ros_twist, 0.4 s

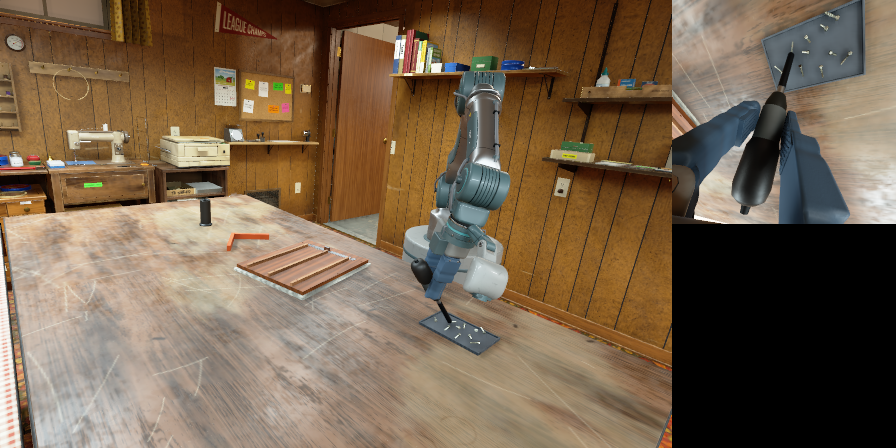R 535 279 861, 2 -26 -97, 53 82 -21, 31. Base. Camera 1193 682 1213, -64 -71 -28, -75 66 7

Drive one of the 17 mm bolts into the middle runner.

twist: {linear: {x: 0.002, y: 0.048, z: 0.000}, angular: {x: 0.02, y: 0.01, z: 0.56}}
gripper: {position: 0.021}
cmd_vel: {linear: {x: 0.000, y: 0.000}, angular: {z: 0.000}}
